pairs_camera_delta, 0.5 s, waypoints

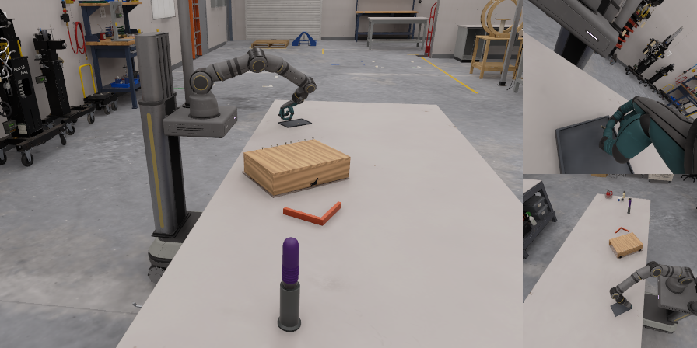R 127 -274 2113, -3 95 33, -88 -18 44, 0, tips 15 35 90, 16 45 91, 6 38 54. Base. Camera 607, -1 -92 -40

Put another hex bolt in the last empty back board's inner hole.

position x=+7 y=-1 z=-10 rotation rx=+0.1 ry=+5.5 rz=+1.0 thumb thumb_x=+0 thumb_y=+2 thumb_z=-1 index index_x=+0 index_y=-3 index_z=-2 middle middle_x=+0 middle_y=+0 middle_z=+1
